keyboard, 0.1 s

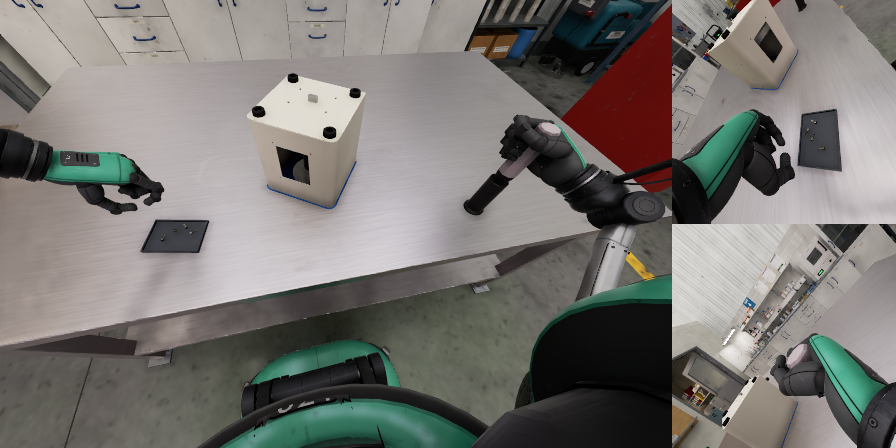R 308 236 350, -97 -6 22, 22 -11 97, 0, tips 34 61 102, 20 38 74, 6 38 74, -9 35 72, -22 33 70. L -364 377 265, 0 100 0, -85 0 -53, 4, tips 17 -33 106, 18 -61 108, 7 -43 74, -10 -40 66, -21 -39 59. Base. Camera 441, 4 85 53, 100 -5 0

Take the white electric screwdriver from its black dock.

R> r12 w1 middle 0 1 -2
